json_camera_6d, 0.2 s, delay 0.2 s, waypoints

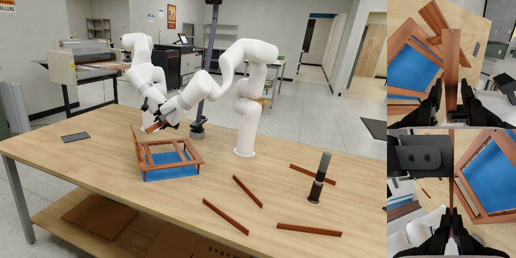R -132 -62 1144, 60 80 1, -68 50 53, 4. L -143 -31 1056, -68 51 53, -60 -80 -2, 36. Camera 646, 5 -92 -38
{"right": {"position": [-0.132, -0.062, 1.144], "rotation": [-0.420, 0.332, -0.845, -0.679, 0.503, 0.535], "gripper": 0.004}, "left": {"position": [-0.143, -0.031, 1.056], "rotation": [-0.414, 0.329, -0.849, -0.602, -0.798, -0.015], "gripper": 0.036}}

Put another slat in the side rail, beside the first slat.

{"right": {"position": [-0.133, -0.062, 1.144], "rotation": [-0.419, 0.332, -0.845, -0.679, 0.504, 0.534], "gripper": 0.000}, "left": {"position": [-0.143, -0.031, 1.056], "rotation": [-0.414, 0.329, -0.849, -0.602, -0.798, -0.015], "gripper": 0.020}}
